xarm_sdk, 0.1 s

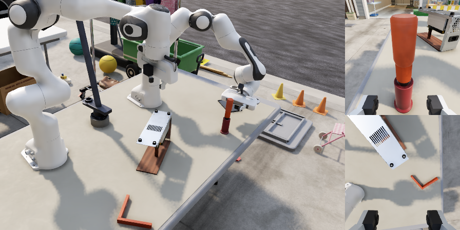R 475 -120 453, 0 0 -100, 98 -21 0, 56. L 568 455 132, 5 -98 -17, -100 -5 0, 56. Camera 1164 -1007 1012, -48 70 -53, 80 59 6
right.set_servo_cartesian([474.9, -119.9, 452.8, 179.7, -0.1, 77.6])
right.set_gripper_position(590)
left.set_servo_cartesian([567.6, 455.0, 132.0, 179.1, -80.2, -86.3])
left.set_gripper_position(597)

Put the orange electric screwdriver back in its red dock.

finish()
